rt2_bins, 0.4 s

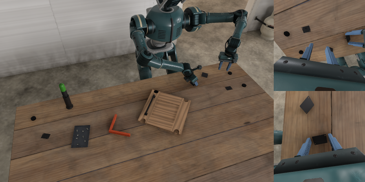R 387 115 782, -11 52 -84, 98 21 0, 58. L 451 282 922, 0 1 -100, -50 -87 -1, 42. Base. Camera 1299 -617 1847, -65 21 -73, 30 95 0

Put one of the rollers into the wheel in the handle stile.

0 128 128 128 128 128 128 176 128 128 128 128 128 128 157 128 128 128
